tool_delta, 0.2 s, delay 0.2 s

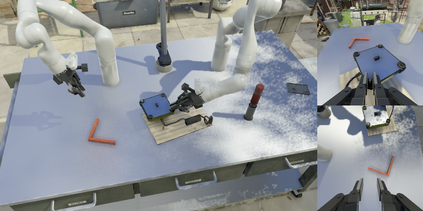R -342 823 838, 34 94 7, 20 1 -98, 31. L 79 933 845, -84 54 5, 7 2 100, 11. Camera 1064, 0 74 67, 100 0 0

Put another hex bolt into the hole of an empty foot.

L498500500500500500495
